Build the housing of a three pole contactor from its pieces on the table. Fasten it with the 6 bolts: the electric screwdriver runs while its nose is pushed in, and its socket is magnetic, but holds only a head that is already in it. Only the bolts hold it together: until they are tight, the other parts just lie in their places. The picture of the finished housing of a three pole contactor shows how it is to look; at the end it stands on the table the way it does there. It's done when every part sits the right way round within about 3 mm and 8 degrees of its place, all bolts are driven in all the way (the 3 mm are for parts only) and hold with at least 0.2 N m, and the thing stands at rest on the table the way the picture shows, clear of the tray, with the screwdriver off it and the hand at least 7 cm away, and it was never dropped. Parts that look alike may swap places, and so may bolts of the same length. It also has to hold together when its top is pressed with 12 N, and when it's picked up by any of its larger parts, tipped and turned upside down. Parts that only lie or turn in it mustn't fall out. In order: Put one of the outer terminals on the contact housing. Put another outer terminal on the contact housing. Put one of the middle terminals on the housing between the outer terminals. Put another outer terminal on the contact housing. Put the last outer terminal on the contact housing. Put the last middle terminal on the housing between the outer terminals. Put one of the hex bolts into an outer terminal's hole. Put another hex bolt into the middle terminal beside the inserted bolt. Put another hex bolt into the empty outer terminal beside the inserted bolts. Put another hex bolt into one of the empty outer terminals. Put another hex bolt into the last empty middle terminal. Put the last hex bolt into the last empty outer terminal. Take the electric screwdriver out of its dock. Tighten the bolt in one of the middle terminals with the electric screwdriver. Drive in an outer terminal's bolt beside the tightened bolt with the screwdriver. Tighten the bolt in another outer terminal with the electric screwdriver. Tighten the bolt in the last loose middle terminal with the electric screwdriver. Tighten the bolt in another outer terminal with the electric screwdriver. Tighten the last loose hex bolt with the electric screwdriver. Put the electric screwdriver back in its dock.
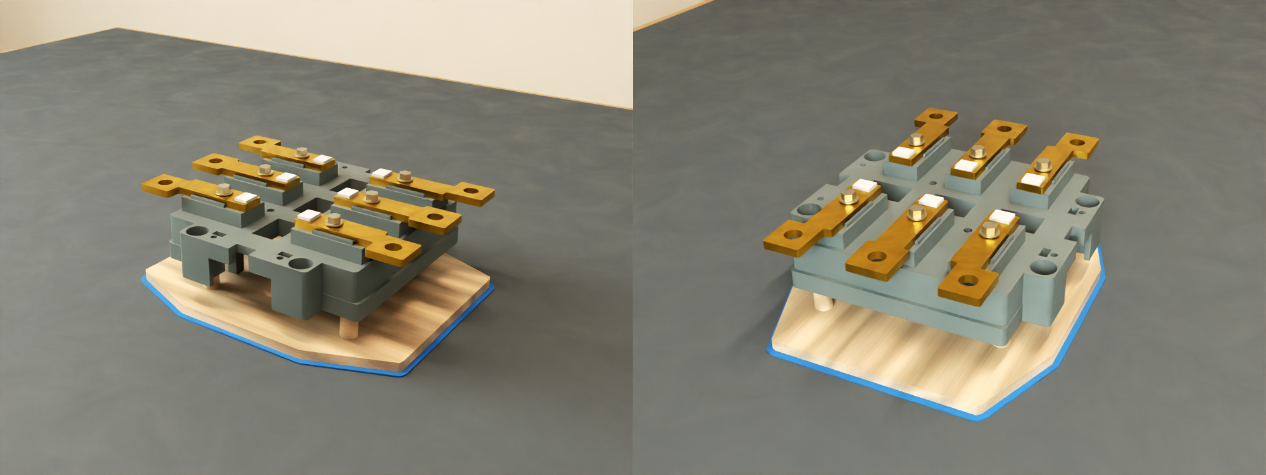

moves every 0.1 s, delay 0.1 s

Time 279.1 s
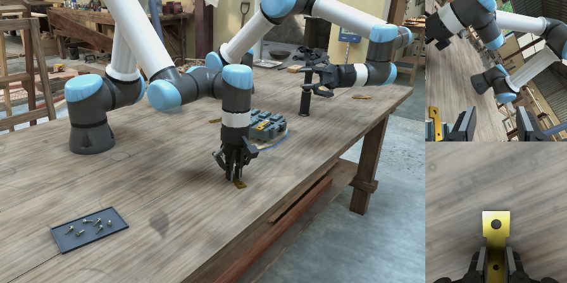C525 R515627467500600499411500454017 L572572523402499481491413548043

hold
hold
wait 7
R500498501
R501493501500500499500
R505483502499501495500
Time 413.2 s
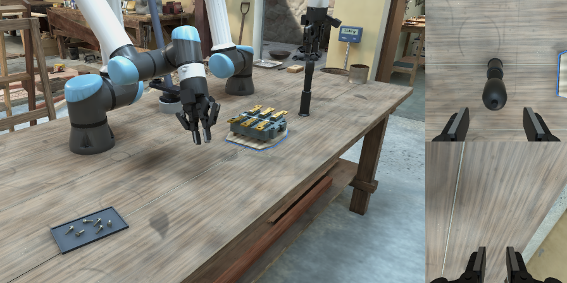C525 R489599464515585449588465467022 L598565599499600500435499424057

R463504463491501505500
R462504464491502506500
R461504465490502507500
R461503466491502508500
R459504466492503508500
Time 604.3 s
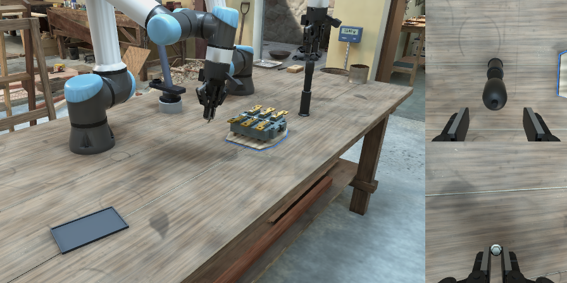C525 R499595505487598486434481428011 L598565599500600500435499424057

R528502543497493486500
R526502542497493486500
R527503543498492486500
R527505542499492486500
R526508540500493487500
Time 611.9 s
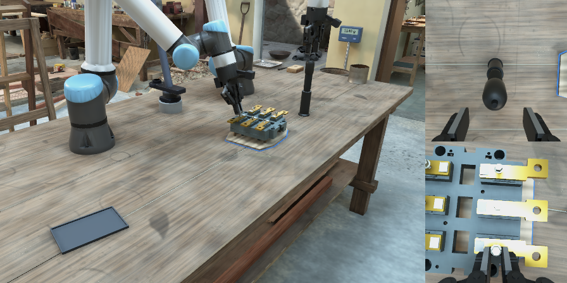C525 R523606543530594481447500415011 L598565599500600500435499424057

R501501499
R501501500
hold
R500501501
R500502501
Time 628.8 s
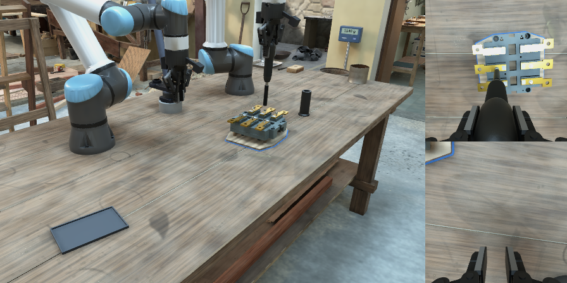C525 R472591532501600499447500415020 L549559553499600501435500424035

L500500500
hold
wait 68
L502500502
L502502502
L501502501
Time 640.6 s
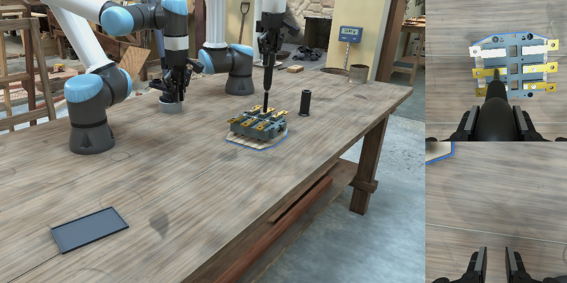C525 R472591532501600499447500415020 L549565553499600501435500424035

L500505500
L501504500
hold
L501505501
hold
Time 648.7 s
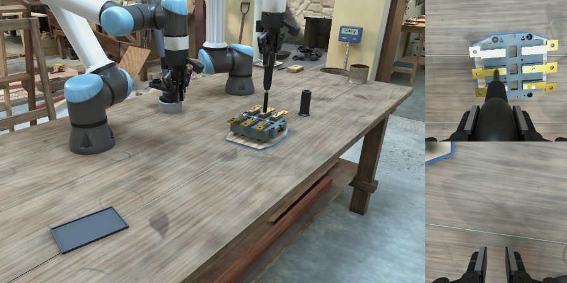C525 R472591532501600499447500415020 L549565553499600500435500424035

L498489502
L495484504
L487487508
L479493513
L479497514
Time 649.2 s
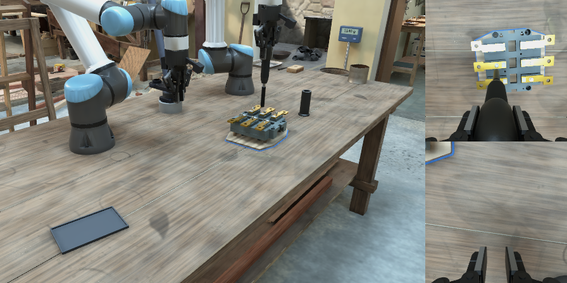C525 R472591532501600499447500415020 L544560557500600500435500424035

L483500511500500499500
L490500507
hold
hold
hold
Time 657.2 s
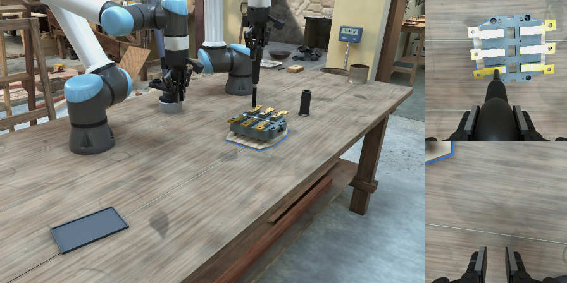C525 R472591532501600499447500415020 L539562560501600500435501424035

L500501500
L501502500
L501502500
L501501500
L500501500
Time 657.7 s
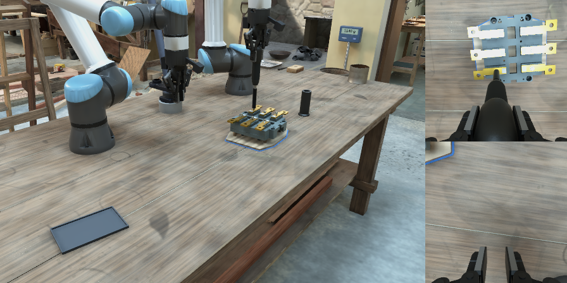C525 R472591532501600499447500415020 L539563560501600500435501424035

hold
L500502500
hold
L500503501
hold
L500503500
hold
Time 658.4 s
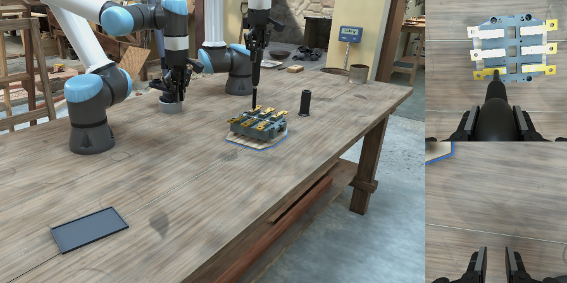C525 R472591532501600499447500415020 L539564560501600500435501424035

L500503500
L500504500
hold
hold
L500503500
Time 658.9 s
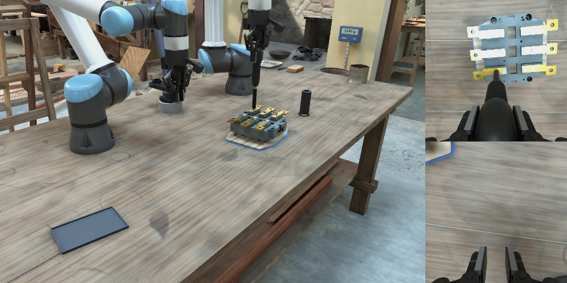C525 R472591532501600499447500415020 L539564560501600500435501424035

L500504500
hold
hold
L500504500
hold
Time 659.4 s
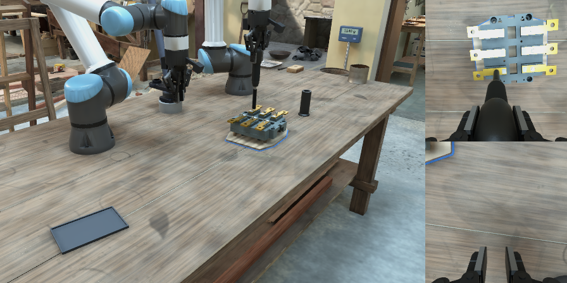C525 R472591532501600499447500415020 L539564560501600501435501424035

hold
hold
L499504501
hold
hold
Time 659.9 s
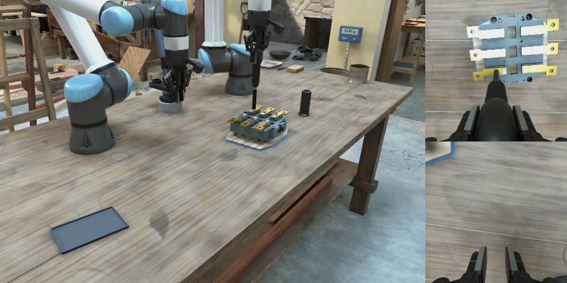C525 R472591532501600499447500415020 L539565560501600500435501424035

L500504500
hold
hold
L500504500
hold
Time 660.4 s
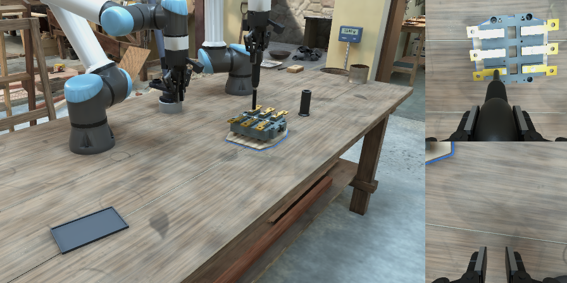C525 R472591532501600499447500415020 L539565560501600500435501424035

hold
L500504500
hold
L500504500
L500504500
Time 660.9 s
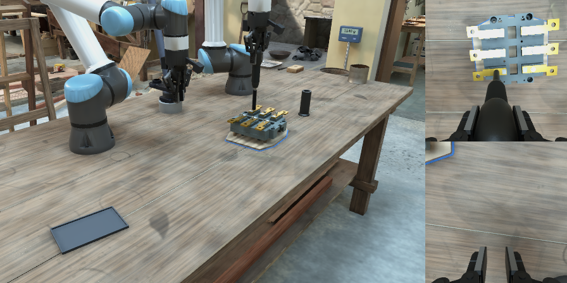C525 R472591532501600499447500415020 L539565560501600501435501424035

hold
L500504500
L500505501
hold
hold
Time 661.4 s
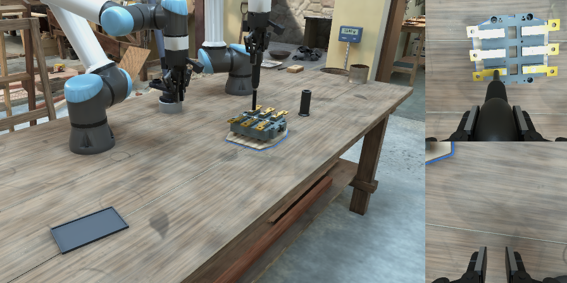C525 R472591532501600499447500415020 L539566560501600500435501424035

hold
hold
hold
hold
hold
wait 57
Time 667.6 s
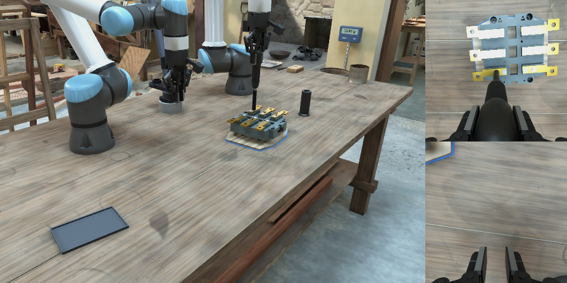C525 R472591532501600499447500415020 L539566560501600500435501424035

hold
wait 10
L500504500
L500502500
L500499500
L500494500
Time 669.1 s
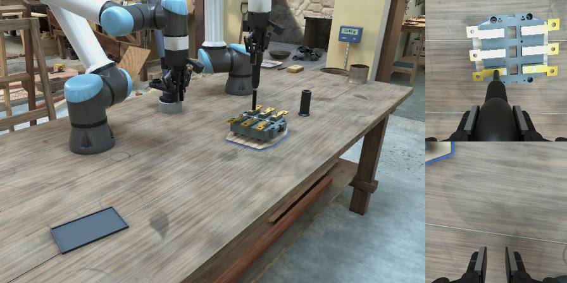C525 R472591532501600499447500415020 L539565560501600500435501424035

L499491499
L497487496
L493486492
L488490484
L483494477
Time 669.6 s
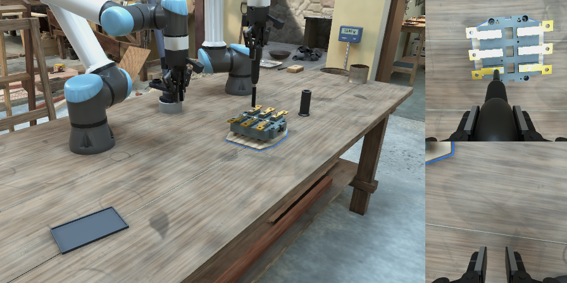C525 R472591532501600499447500415020 L537560557501600500435501424035

L481497473
L481499472
L484501476499500501500
L488501482
L493500489
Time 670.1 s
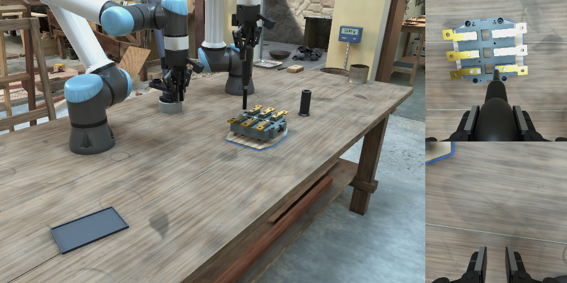C525 R472591532501600499447500415020 L527560544501600500435501424035

hold
hold
hold
hold
L500499500
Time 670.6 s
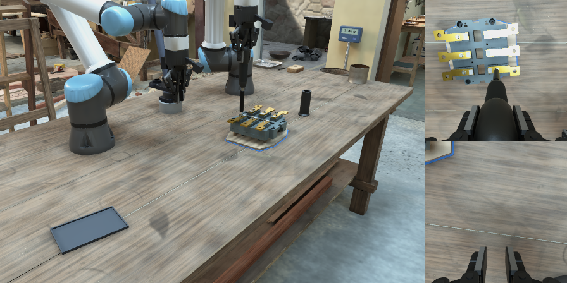C525 R472591532501600499447500415020 L526560542501600500435500424035

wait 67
L501499499
L502501499
L503502499
L502502500
L500501500
L499502500
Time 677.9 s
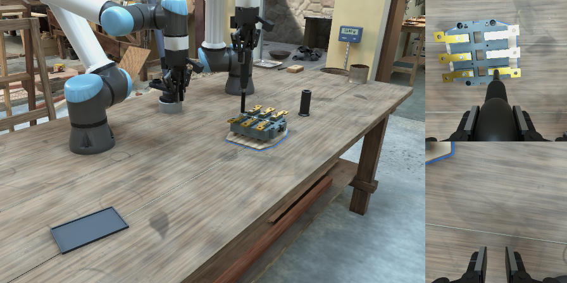C525 R472591532501600499447500415020 L527561542500600500435500424035

L499503500
L500503501
L500501501
L500501500
hold
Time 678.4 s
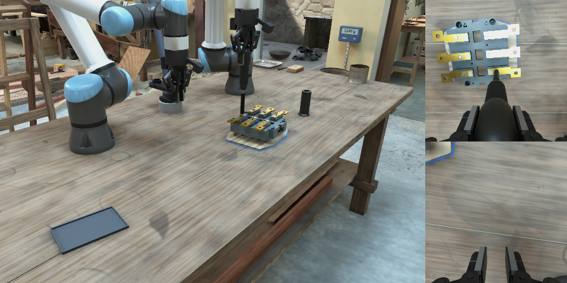C525 R472591532501600499447500415020 L527562542500600500435500424035

L499500499
hold
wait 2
L500498500
L499497500
L498498500
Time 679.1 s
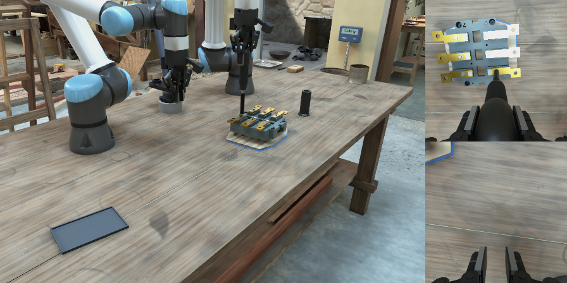C525 R472591532501600499447500415020 L527562542501600500435500424035

hold
L500501500
L500501500
L500501500
L500501500
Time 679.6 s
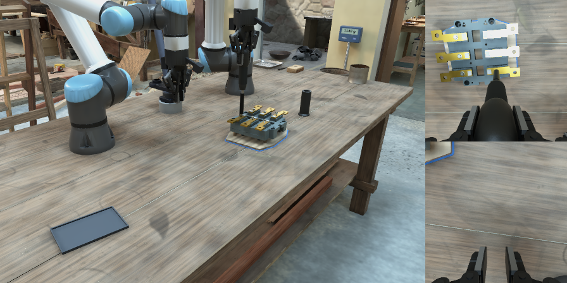C525 R472591532501600499447500415020 L526562542500600500435500424035

L500502500
L500503500
L500504500
L500504500
L500504500
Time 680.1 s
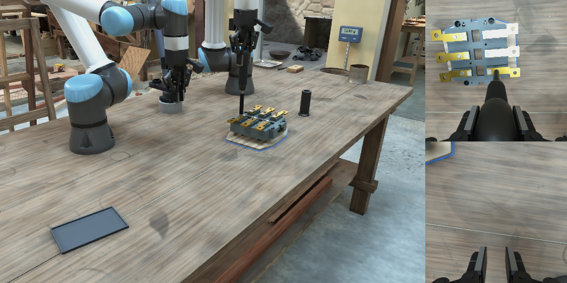C525 R472591532501600499447500415020 L526563542500600500435500424035

L501504500
hold
L500502500
hold
L500503500
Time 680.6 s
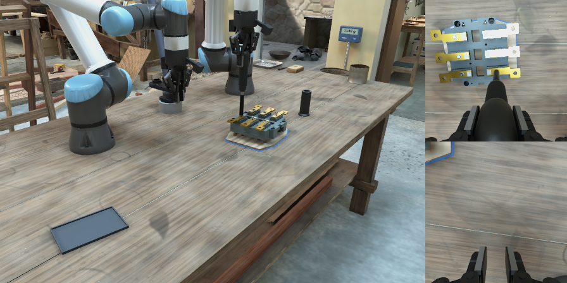C525 R472591532501600499447500415020 L526564542500600500435500424035

hold
L500503500
hold
L499503500
L499503500
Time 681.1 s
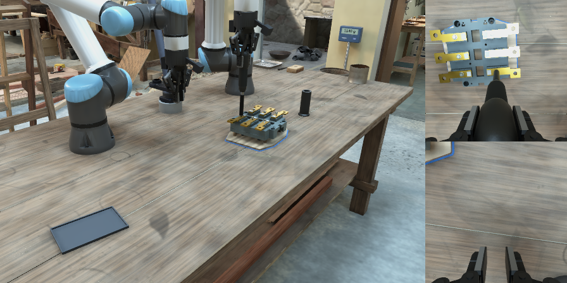C525 R472591532501600499447500415020 L526564542501600500435500424035

L500504500
hold
hold
L500503500
L500504500
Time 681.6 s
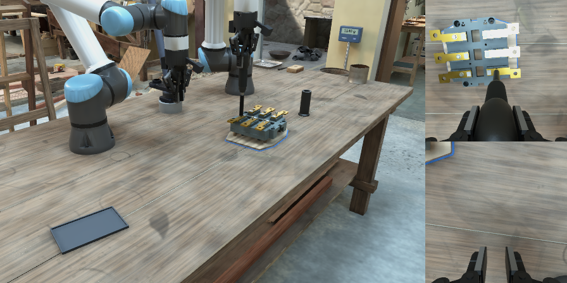C525 R472591532501600499447500415020 L526564542501600500435500424035

hold
hold
hold
L500504500
hold
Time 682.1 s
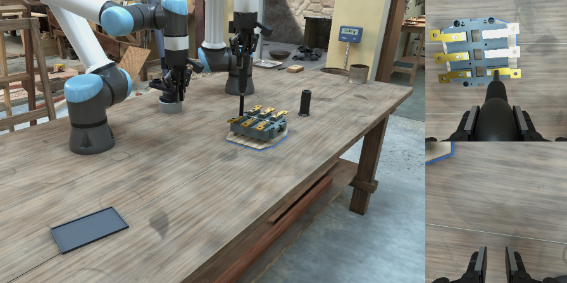C525 R472591532501600499447500415020 L526565542501600500435500424035

L500504500
hold
L500504500
hold
L500504500
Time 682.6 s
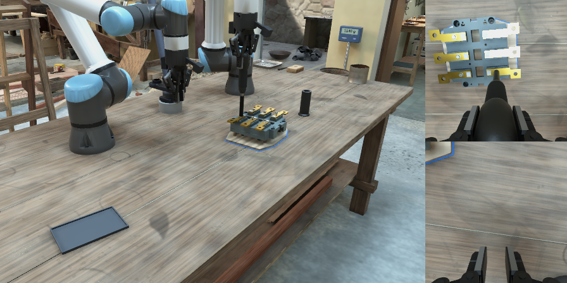C525 R472591532501600499447500415020 L526565542501600500435500424035

hold
L500504500
hold
L500504501
L500504501
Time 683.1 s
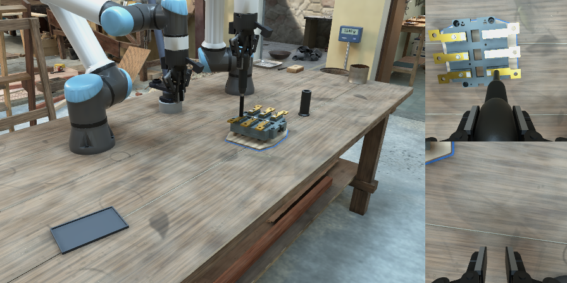C525 R472591532501600499447500415020 L526565542500600500435500424035

hold
L500504500
L500505500
hold
hold
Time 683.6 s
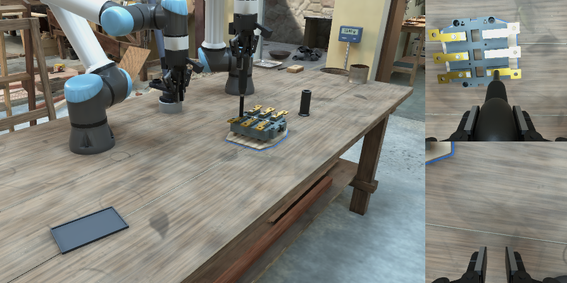C525 R472591532501600499447500415020 L526566542501600500435500424035

hold
hold
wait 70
L501503500
L501501500
L500497500
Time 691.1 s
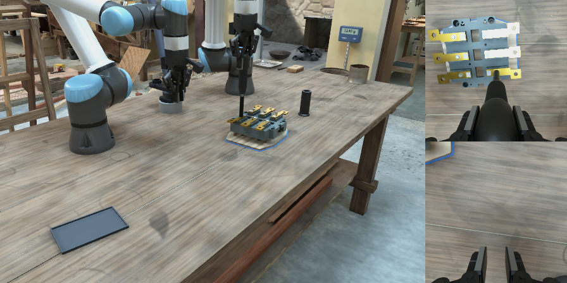C525 R472591532501600499447500415020 L526565542500600500435500424035

L500493500
L501489499
L504484497
L511486492
L519492487
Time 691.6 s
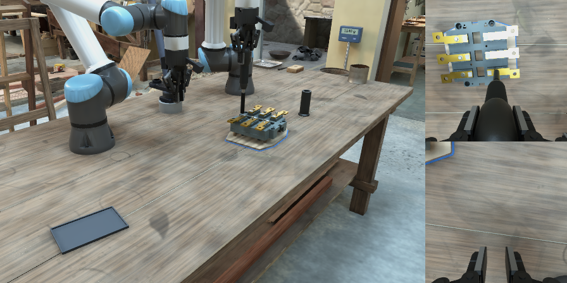C525 R472591532501600499447500415020 L528560540501600500435500424035

L521497485
L517499488
L510500493
L505500497
hold
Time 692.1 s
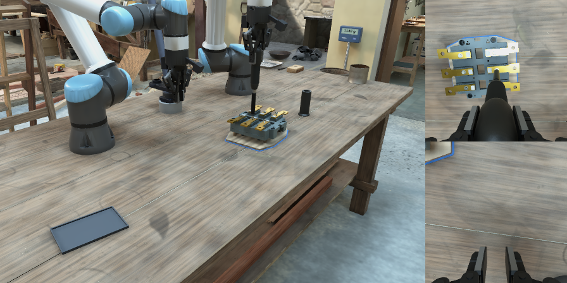C525 R472591532501600499447500415020 L536560535500600500435500424035

hold
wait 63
L500500500
L500502500
L499504500
L499504500
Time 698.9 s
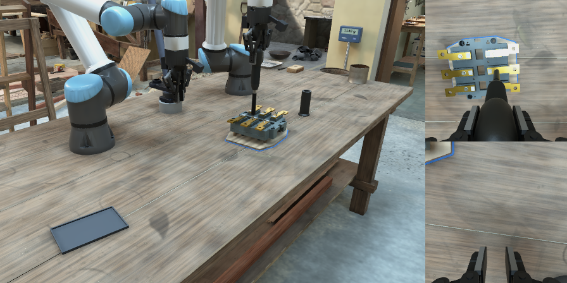C525 R472591532501600499447500415020 L536561535500600500435500424035

L499503500
L500502500
L500501500
L500501500
L500501500
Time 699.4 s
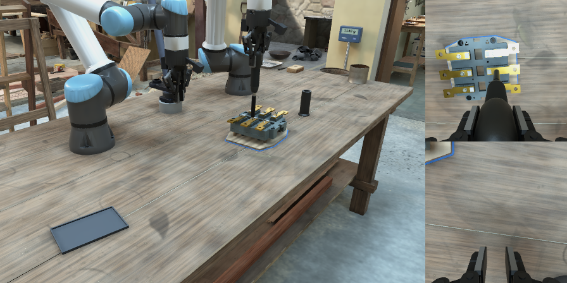C525 R472591532501600499447500415020 L535562535500600500435500424035

L500501500
hold
L500501500
L500501500
L500501500
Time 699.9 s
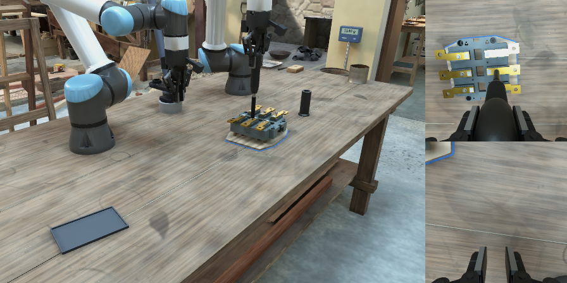C525 R472591532501600499447500415020 L535563535501600500435500424035

L500502500
hold
L500503501
L500503501
L500503500
hold
L500504500
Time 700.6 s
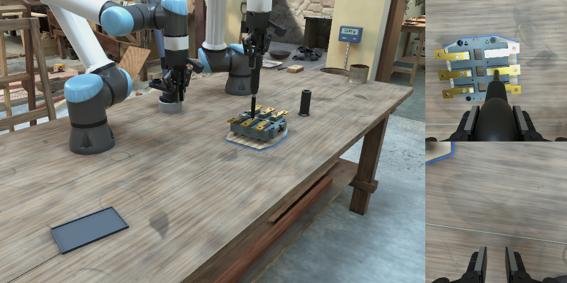C525 R472591532501600499447500415020 L535564535500600500435500424035

L500504500
hold
L501503499
L501504500
hold
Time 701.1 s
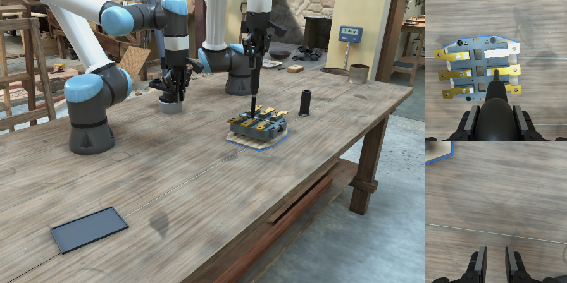C525 R472591532501600499447500415020 L535564535500600500435500424035

hold
L500504500
hold
L500504500
L500504500
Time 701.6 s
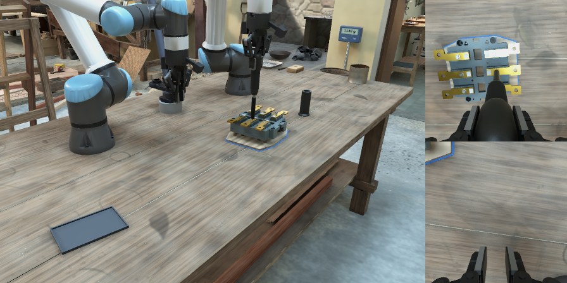C525 R472591532501600499447500415020 L536564535500600500435500424035

hold
L500505500
hold
hold
hold
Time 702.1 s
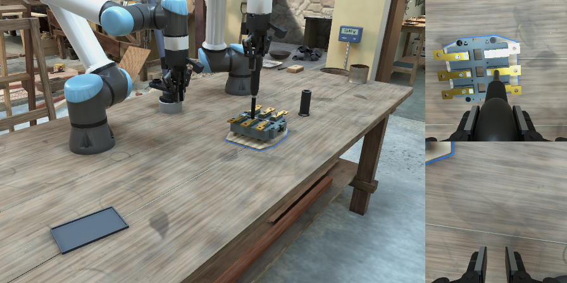C525 R472591532501600499447500415020 L535565535500600500435500424035

L500504500
hold
L500504500
hold
L500505500
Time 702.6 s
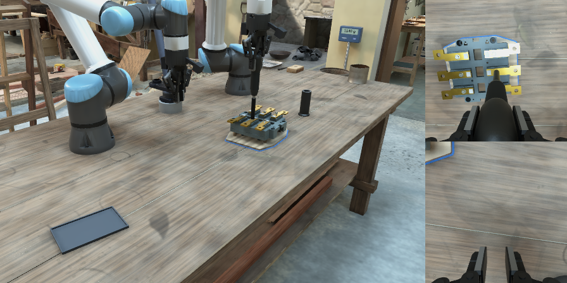C525 R472591532501600499447500415020 L535565535500600500435500424035

hold
hold
hold
L500505500
hold
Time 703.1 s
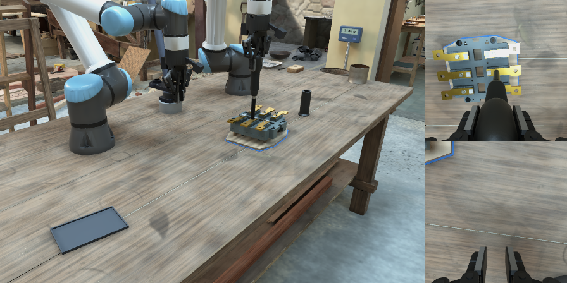C525 R472591532501600499447500415020 L535565535500600500435500424035

hold
hold
L500505500
hold
hold
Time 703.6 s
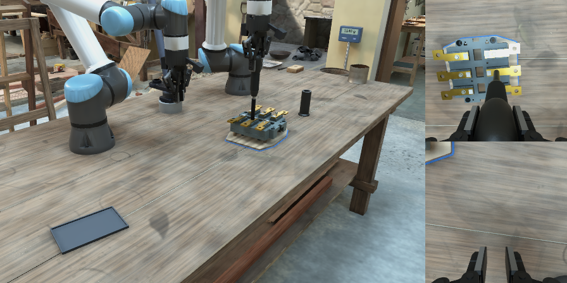C525 R472591532501600499447500415020 L535566535500600500435500424035

L501505500
hold
hold
hold
hold
